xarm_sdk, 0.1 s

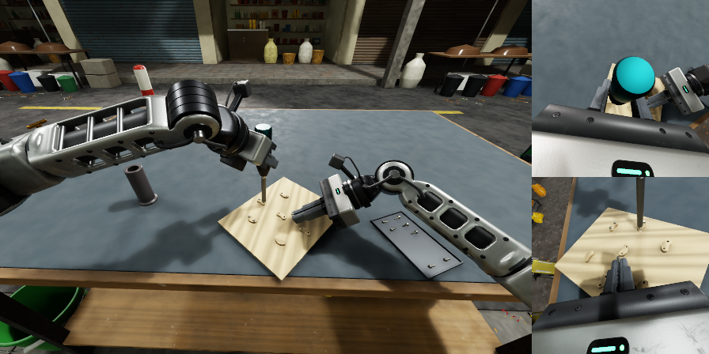R 447 -56 22, 0 82 -57, 100 0 0, 2. L 502 24 141, 58 -41 -70, -57 -82 0, 35. Base. Camera 125 4 379, 80 4 -60, 5 -100 0
right.set_servo_cartesian([447.1, -55.9, 22.2, 179.6, -55.5, 90.6])
right.set_gripper_position(18)
left.set_servo_cartesian([501.6, 24.2, 141.2, -180.0, -45.5, -35.0])
left.set_gripper_position(268)
base.move(0.0, 0.0, 0.0)

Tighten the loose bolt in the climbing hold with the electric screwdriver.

right.set_servo_cartesian([448.0, -56.7, 17.4, 179.9, -54.9, 90.2])
right.set_gripper_position(37)
left.set_servo_cartesian([502.6, 24.1, 135.6, -180.2, -45.1, -34.9])
left.set_gripper_position(0)
base.move(-0.1, 0.0, 0.0)
